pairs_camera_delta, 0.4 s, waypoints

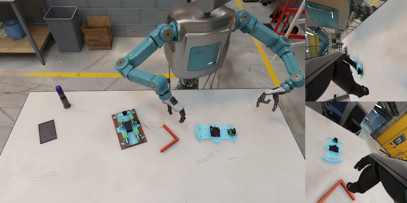R 122 76 1179, 1 64 77, 78 47 -41, 53, tips 16 19 124, 21 84 126, 4 89 125. L 673 33 1303, -23 95 21, 93 27 -24, 50, tips 15 -2 124, 15 -91 125, 7 -44 74. Base. Camera 1148, -1 -64 -77

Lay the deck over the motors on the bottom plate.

R: position x=+138 y=+37 z=+56 rotation rx=+0.2 ry=-12.5 rz=-15.1 grip=+13 thumb thumb_x=-1 thumb_y=-13 thumb_z=+0 index index_x=+0 index_y=+3 index_z=+0 middle middle_x=+0 middle_y=-1 middle_z=+0 | L: position x=+0 y=+0 z=+0 grip=+1 thumb thumb_x=+0 thumb_y=+0 thumb_z=+0 index index_x=+0 index_y=+1 index_z=+0 middle middle_x=+0 middle_y=+0 middle_z=+0
